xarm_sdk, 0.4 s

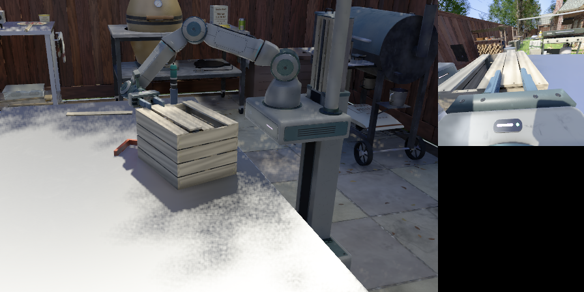R 587 33 201, -27 96 1, 96 27 0, 42. Base. Camera 855 1555 662, -30 -88 -37, -95 31 2
arm.set_servo_cartesian([586.7, 32.7, 200.8, 1.4, -89.7, -75.9])
arm.set_gripper_position(326)
base.move(0.0, 0.0, 0.0)

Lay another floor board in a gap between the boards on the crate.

arm.set_servo_cartesian([588.1, 30.7, 201.4, -10.4, -89.3, -65.2])
arm.set_gripper_position(248)
